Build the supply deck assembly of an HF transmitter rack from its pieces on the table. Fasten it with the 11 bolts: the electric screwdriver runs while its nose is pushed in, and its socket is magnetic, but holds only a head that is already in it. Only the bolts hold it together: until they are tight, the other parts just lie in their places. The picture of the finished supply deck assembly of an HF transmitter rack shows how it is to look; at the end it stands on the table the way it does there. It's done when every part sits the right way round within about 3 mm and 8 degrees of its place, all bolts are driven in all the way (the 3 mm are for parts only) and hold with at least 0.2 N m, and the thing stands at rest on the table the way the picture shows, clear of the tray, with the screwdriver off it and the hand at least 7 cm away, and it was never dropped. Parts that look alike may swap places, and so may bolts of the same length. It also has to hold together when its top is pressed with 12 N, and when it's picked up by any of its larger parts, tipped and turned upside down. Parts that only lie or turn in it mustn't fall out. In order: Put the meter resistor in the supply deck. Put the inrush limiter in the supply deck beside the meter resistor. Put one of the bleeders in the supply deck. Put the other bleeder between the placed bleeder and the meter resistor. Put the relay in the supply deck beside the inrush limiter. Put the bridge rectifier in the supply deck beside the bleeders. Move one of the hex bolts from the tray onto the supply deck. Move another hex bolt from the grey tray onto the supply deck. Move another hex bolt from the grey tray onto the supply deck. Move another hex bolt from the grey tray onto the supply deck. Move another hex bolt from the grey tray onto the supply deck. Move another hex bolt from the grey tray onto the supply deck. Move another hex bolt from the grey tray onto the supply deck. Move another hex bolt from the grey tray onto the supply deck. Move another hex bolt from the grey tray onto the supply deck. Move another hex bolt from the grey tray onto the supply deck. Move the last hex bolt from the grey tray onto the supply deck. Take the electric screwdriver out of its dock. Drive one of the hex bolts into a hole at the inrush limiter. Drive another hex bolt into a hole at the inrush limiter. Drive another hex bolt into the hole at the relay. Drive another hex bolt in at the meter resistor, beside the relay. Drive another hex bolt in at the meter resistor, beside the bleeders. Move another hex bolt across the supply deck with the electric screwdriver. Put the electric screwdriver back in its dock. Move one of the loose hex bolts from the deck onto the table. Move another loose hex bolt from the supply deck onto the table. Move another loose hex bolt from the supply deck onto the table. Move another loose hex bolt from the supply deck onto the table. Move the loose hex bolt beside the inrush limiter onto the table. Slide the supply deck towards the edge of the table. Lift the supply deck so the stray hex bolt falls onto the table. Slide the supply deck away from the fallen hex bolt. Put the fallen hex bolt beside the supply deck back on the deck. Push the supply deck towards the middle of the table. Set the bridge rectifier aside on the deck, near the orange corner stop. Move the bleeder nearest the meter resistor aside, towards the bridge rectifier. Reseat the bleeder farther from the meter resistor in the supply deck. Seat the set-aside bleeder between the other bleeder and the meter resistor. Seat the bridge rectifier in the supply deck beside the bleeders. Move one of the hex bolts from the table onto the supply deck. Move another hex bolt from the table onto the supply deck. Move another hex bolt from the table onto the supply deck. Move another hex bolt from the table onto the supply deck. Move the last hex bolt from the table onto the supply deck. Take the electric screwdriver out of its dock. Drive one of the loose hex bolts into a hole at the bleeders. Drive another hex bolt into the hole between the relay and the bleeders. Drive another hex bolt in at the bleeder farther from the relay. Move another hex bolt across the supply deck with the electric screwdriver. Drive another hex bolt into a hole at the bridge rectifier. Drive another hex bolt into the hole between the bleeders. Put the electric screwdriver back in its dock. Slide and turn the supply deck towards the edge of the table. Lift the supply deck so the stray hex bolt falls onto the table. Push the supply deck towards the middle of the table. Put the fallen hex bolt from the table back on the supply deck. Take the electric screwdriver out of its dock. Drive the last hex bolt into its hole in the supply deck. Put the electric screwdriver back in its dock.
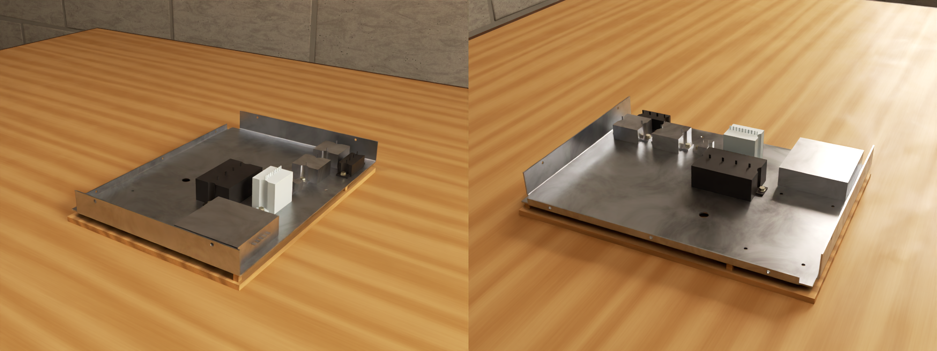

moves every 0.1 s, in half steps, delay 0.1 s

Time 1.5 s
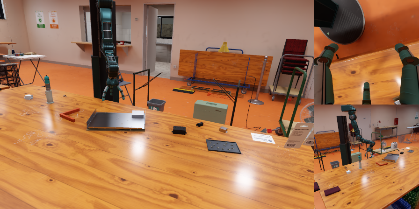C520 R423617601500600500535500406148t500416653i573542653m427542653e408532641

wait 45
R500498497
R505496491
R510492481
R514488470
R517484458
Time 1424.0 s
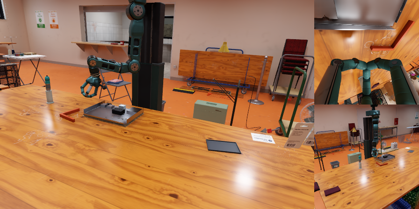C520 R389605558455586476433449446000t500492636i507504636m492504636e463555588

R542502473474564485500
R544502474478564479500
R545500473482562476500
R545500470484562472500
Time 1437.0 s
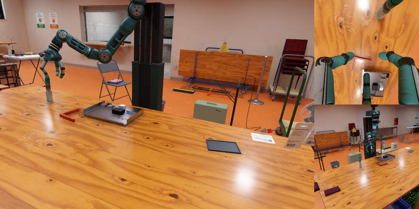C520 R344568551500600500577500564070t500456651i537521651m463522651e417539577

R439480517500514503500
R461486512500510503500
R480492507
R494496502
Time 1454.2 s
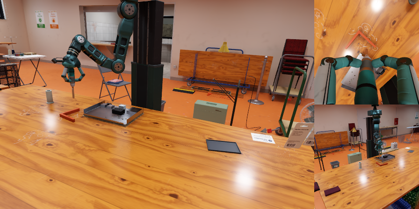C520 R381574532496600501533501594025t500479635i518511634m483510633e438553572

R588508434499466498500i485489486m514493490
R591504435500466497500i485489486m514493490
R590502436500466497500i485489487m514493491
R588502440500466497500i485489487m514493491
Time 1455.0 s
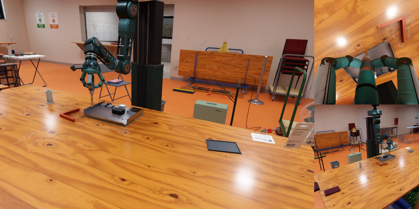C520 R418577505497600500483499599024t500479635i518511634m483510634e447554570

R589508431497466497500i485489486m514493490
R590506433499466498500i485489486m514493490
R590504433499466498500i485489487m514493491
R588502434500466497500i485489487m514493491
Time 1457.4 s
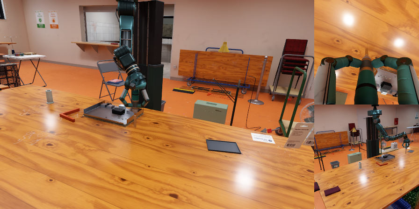C520 R481581459500600500415500552024t500479635i518511634m484509634e459541531

Ri485488486m513494491e498468507
Ri485488486m513494491e498468507
Ri485488486m513494491e498466507
Ri485488486m513494491e499466506
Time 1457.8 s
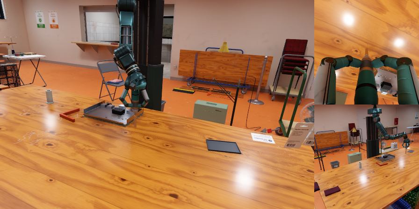C520 R481581459500600500415500552024t500479635i518511634m484509634e459535532

Ri485488486m513494491e499468506
Ri485488486m513494491e500472503
R500496500i485488486m513494491
Ri485488486m513494491e498488501
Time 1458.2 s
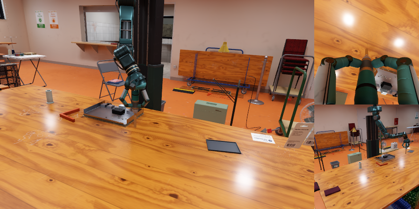C520 R481582459500600500415500552024t500479635i518511634m484509634e458528533

Ri485488486m513494491
Ri485488486m513494491
Ri485488486m513494491
Ri485488486m513494491
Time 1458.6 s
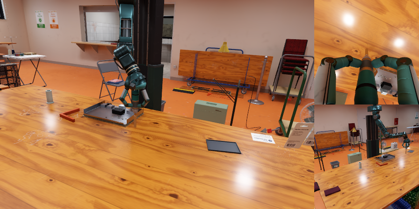C520 R481581459500600500415500552024t500479635i518511634m484509634e458526533

Ri485488486m513494491
Ri485488486m513494491
Ri485488486m513494491
R497498500i485488486m513494491 B498500497
R490498500500502500500i485488486m513494491 B494500488
R476498499500506500500i485488486m513494491 B488500476
R462496501500508500500i485488486m513494491 B481501464
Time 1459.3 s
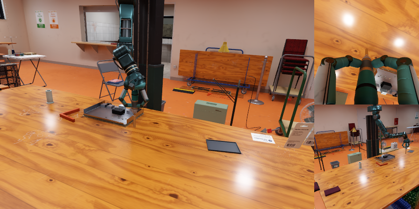C520 R479582459500600500416500554024t500479635i518511634m484509634e458526534

R453494503499510498500i485488486m513494491 B475501454
R453496506497510500500i485488486m513494491 B471501445
R457498507498510501500i485488486m513494491 B466502436
R460498508501508502500i485488486m513494491 B463502428
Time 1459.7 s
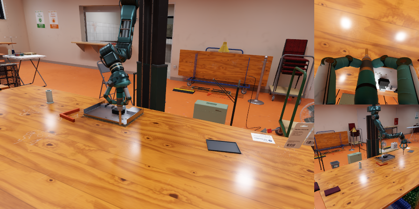C520 R459581467501600499427501569024t500479635i518511634m484509634e454527544

R464498509500508500500i485488486m513494491 B460503424
R474496509500506500500i485488486m512494491 B458503421
R481498508i485488486m512494492 B457503419
R491498505501502502500i485488486m512494492 B457503421
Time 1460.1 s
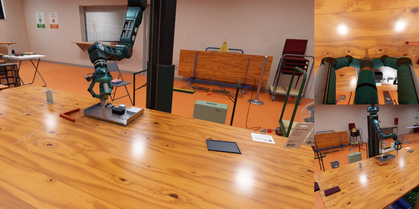C520 R435581486501600500449501586024t500479635i518511634m484509634e452528562

Ri485488486m512494492 B459503422
R505498496i485488486m512494492 B461503427
R511498491500498500500i485488486m512494492 B464503432
R517500486498496501500i484488486m512494492 B468502441
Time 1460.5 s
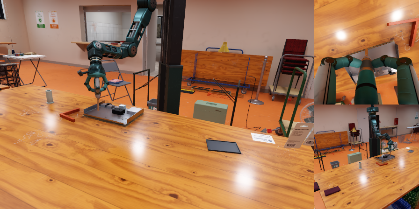C520 R423581509500600500471500596024t500479635i518511634m484509634e457527579

R522500479498494501500i484488486m512494492 B473502450
R528500474500492500500i484488486m512495492 B478501460
R530498470502490499500i485488486m512495492 B484501470
R533498468500490500500i484488486m512495492 B490501482
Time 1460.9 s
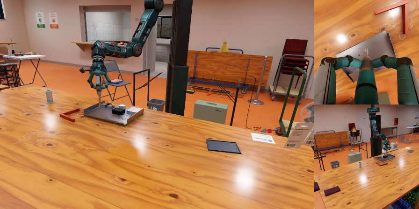C520 R423581522500600499482500598024t500479635i518511634m484509634e464527587

R532500466500490500500i484487486m512495492
R531500469499490498500i484487486m512495492
R526500475499492498500i484487486m512495492
R517498486i484487486m512495492
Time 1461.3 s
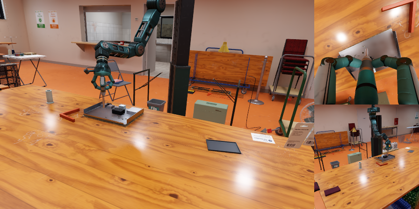C520 R429581518500600500478500598024t500479635i518511634m484509634e468526586

Ri484487486m512495492
R503496500i484487486m512495492
Ri484487486m512495492
R500498500t500512492i484487486m512495492
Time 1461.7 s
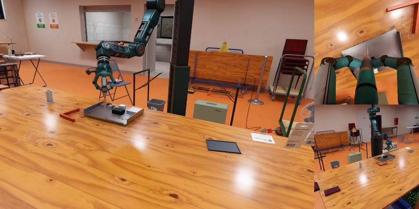C520 R431581516500600499476501597024t500479635i518511634m484509634e468526585

Ri484487486m512495492
Ri484487486m512495492
Ri484487486m512495492
Ri484487486m512495492
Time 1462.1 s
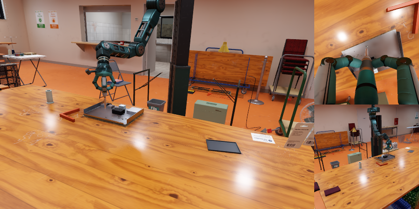C520 R431581516500600499477501597024t500479635i518511634m484509634e468526585

Ri484487486m512495492
Ri484487486m512495492
Ri484487485m512495492
Ri484487485m512495492
Ri484487485m512495492
Ri484487485m512495492
Ri484487485m512495492
Ri484487486m512495493
Ri484487486m512495493
Ri484487485m512495492
Ri484487485m512495492
Ri484487485m512495492
Ri484487485m511495492
Ri484487485m511495492
Ri484487485m511495492
Ri484487485m511495492
Ri484487485m511495492
Ri484487485m511495492
Ri484487485m511495492
Ri484487485m511495492
Ri484487485m511495492
Ri484487485m511495493
Ri484487485m511495493
Ri484487485m511495493
Ri484487485m511495493
Ri484487485m511495493
Ri484486485m511495493
Ri484486485m511495493
Ri484486485m511495493
Ri484486485m511495493
Ri484486485m511495493
Ri484486485m511495493
Ri484486485m511495493
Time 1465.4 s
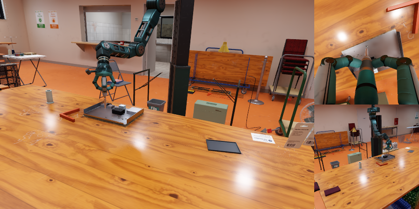C520 R431581516500600499477501597024t500479635i518511634m484509634e468526585

Ri484486485m511495493
Ri484486485m511495493
Ri484486485m511495493
Ri484486485m511495493
Ri484486485m511495493
Ri484486485m511495493
Ri484486485m511495493
Ri484486485m511495493
Ri484486485m511495493
Ri484486485m511495493
Ri484486485m511496493
Ri484486485m511496493
Ri484486485m511496493
Ri484486485m511496493
Ri484486485m511496493
Ri484486484m511496493
Ri484486484m511496493
Ri484486484m511496493
Ri484486484m510496493
Ri484486484m510496493
Ri484486484m510496493
Ri484486484m510496493
Ri484486484m510496493
Ri484486484m510496493
Ri484486484m510496493
Ri484486484m510496493
Ri484486484m510496493
Ri484486484m510496493
Ri484486484m510496493
Ri484486484m510496493
Ri484486484m510496493
Ri484486484m510496493
Ri484486484m510496493
Ri484485484m510496493
Ri484485484m510496493
Ri484485484m510496493
Ri484485484m510496493
Ri484485484m510496493
Ri484485484m510496493
Ri484485484m510496493
Ri484485484m510496493
R507500502i484485484m510496494
R515504506i484485484m510496494
R533508512i484485484m510496494
R552510516i484485484m510496494
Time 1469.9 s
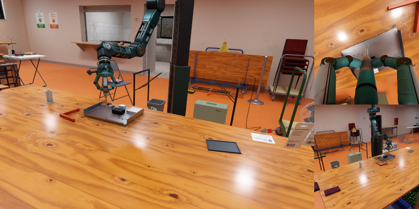C520 R433582517500600499477501597024t500479635i518511634m484509634e469527586

R563514520i484485484m510496494
R566516523i484485484m510496494
R555514519i484485484m510496494
R537510511i484485484m510496494
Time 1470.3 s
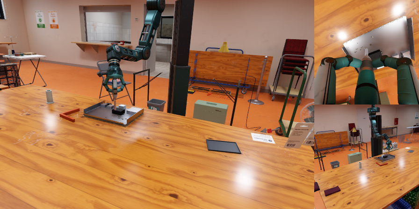C520 R446585521500600499476501597024t500479635i518511634m484509634e478532592

R519506505i484485484m510496494
Ri484485484m510496494
Ri484485484m510496494
Ri484485484m510496494
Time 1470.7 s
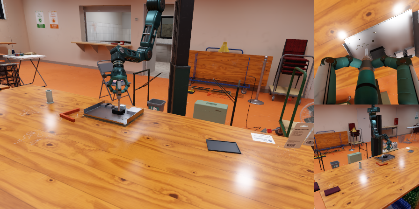C520 R450587522500600499477501597024t500479635i518511634m484509634e481534595

Ri484485484m510496494
Rt500513491i484485484m510496494
Ri484485484m510496494
Ri484485484m510496494
Ri484485484m510496494
Ri484485484m510496494
Ri484485484m510496494
Ri484485484m509496494
Ri484485484m509496494
Ri484485484m509496494
Ri484485484m509496494
Ri484485484m509496494
Ri484485484m509496494
R500500500i484485484m509496494
R499504498i484485484m509496494
R499510498i484485484m509496494
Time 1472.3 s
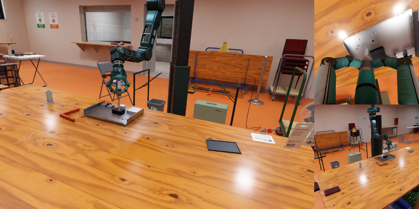C520 R450587522500600499477501597024t500479635i518511634m484509634e481534595

R496518498i484485484m509496494
R495526497i484485484m509497494
R493528495i484485484m509497494
R495526497i484485484m509497494
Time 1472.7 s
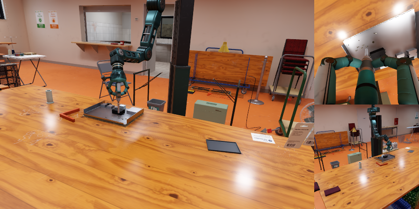C520 R449591521500600499477501597024t500479635i518511634m484509634e480534594

R497520497i484485484m509497494
R500514497i484485484m509497494
R502506499i484485484m509497494
R500502500i484485484m509497495
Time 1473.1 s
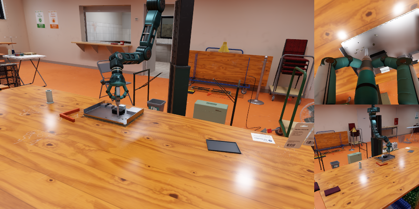C520 R449596520500600499477501597024t500479635i518511634m484509634e480533593

Ri484485484m509497495
Ri484485484m509497495
Ri484485484m509497495
Ri484485484m509497495
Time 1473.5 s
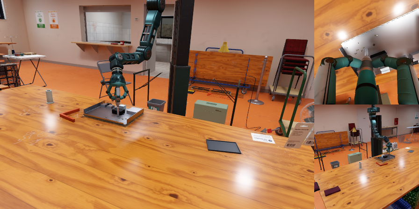C520 R449596520500600499477501597024t500479635i518511634m484509634e480533593

Ri484484484m509497495
Ri484484484m509497495
Ri484484484m509497495
R500502500i484484484m509497495
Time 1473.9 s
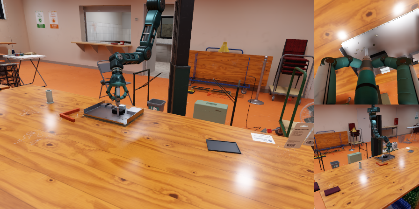C520 R449596520500600499477501597024t500479635i518510634m484509634e480533593

Ri484484484m509497495
Ri484484484m509497495
Ri484484484m509497495
Ri484484484m509497495
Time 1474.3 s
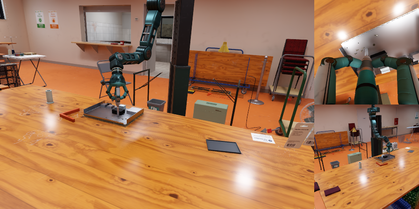C520 R449596520500600499477501597024t500479635i518511634m484509634e480533593

Ri484484484m509497495
Ri484484484m509497495
Ri484484484m509497495
R500502500500498500500i484484484m509497495
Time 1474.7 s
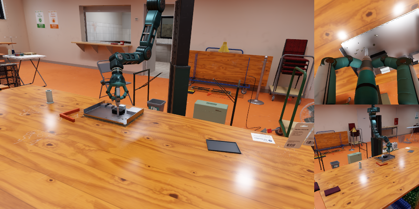C520 R449596520500600499477501597024t500479635i518511634m484509634e480533593

R497502500500494500500i484484484m509497495
R492502499500488500500i484484484m509497495
R486500499500478500500i484484484m509497495
R484500500501474502500i484484483m509497495
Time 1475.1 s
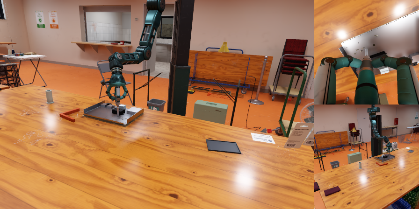C520 R448596520500600499472501596024t500479635i518510634m484509634e479533592

R483500501501476502500i484484483m509497495
R484500503500480500500i484484483m509497495
R488502502500486500500i484484483m509497495
R494502502i484484483m509497495
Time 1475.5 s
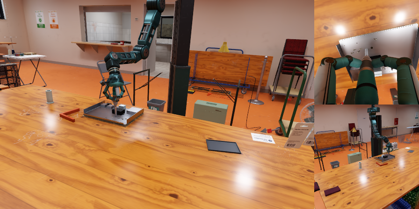C520 R445596520500600499456500590024t500479635i518510634m484509634e475531590

Ri484484483m509497495
Ri484484483m509497495
Ri484484483m509497495
Ri484484483m509497495
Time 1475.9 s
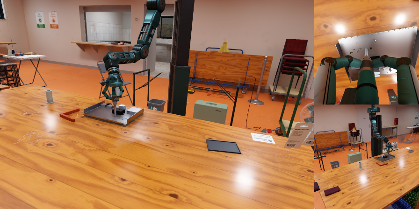C520 R444596521500600499454501589024t500479635i518510634m484510634e474530589

Ri484484483m509497495
Ri484484483m509497495
R497500500i484484483m509497495
Ri484484483m509497495
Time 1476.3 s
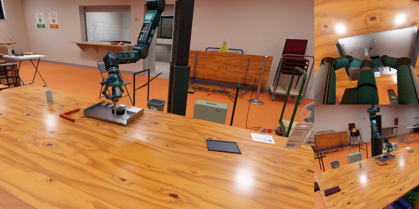C520 R444596521500600499454501589024t500479635i518510634m484510634e474530589

R497498500i484484483m509497495
R498498501i484484483m509497495
Ri484484483m509497495
Ri484484483m509497495
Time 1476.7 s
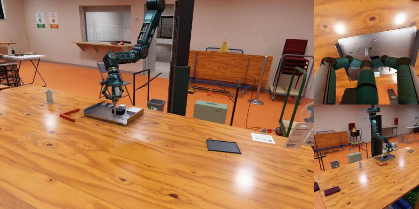C520 R444596521500600500454500589024t500479635i518510634m484510634e474530589

Ri484484483m508497495
Ri484484483m508497495
Ri484484483m508497495
Ri484484483m508497495
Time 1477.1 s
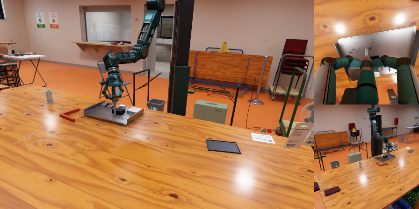C520 R444596521500600500454500589024t500479635i518510634m484510634e474530589

Ri484484483m508497495
Ri484484483m508497495
Ri484484483m508497495
Ri484484483m508497495
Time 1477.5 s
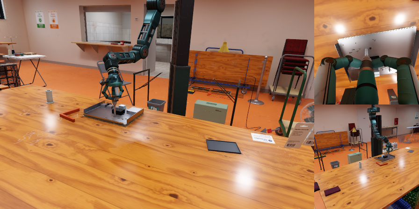C520 R444596521500600500454500589024t500479635i518510634m484510634e474530589

Ri484484483m508497495
Ri484484483m508497495
Ri484484483m508497495
Ri484484483m508497495
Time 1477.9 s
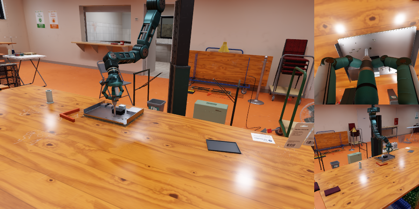C520 R444596521500600500454500589024t500479635i518510634m484510634e474530589

Ri484484483m508497495
Ri484484483m508497495
Ri484484483m508497495
Ri484484483m508497495
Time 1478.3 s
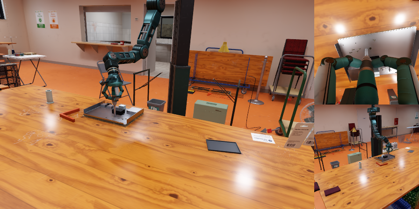C520 R444596521500600500454500589024t500479635i518510634m484510634e474530589

Ri484484483m508497495
R498498501i484484483m508497495
R494498502500500497500i484484483m508497495
R489496506498500494500i484484483m508497495
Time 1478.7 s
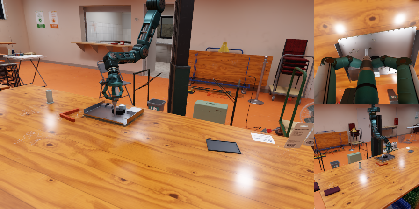C520 R444596521500600500454500589024t500479635i518510634m484510634e474530589

R487498506496500493500i484484483m508497495
R488500505496500493500i484484483m508497495
R488500505496500493500i484484483m508497495
R489500506496500493500i484484483m508497495
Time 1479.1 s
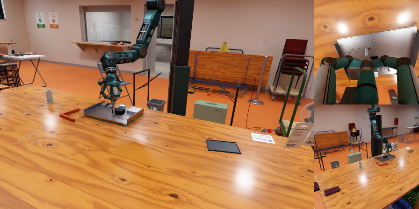C520 R441596522505600498454504589024t500479635i518510634m483510634e472530589

R487500506495500491500i484483483m508497495
R487500506497500490500i484483483m508497495
R487500506497500490500i484483483m508497495
R487502506497500490500i484483483m508497495
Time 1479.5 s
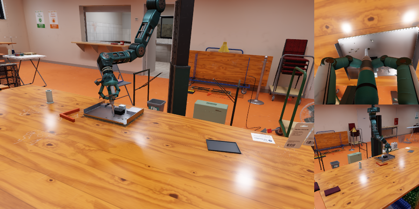C520 R439596523511599495454510588024t500479635i518510634m483510634e468528589

R487500506495500491500i484483483m508497495
R487500506495500491500i484483483m508497495
R489500506496500493500i484483483m508497495
R491500505496500493500i484483483m508497495
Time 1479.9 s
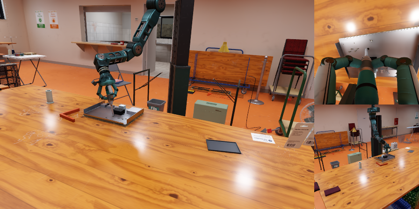C520 R436596524518598492455516588024t500479635i518510634m483510634e464526588

R494500505498500494500i484483483m508497495
R494500505498500494500i484483483m508497495
R497498503i484483483m508497495
R497498500i484483483m508497495
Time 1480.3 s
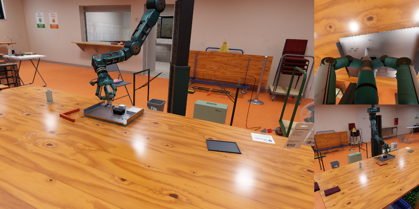C520 R435597525523597490456520588024t500479635i518510634m483510634e461525588

Ri484483483m508497495
R497498500i484483483m508497495
R497496503i484483483m508497495
Ri484483483m508497495
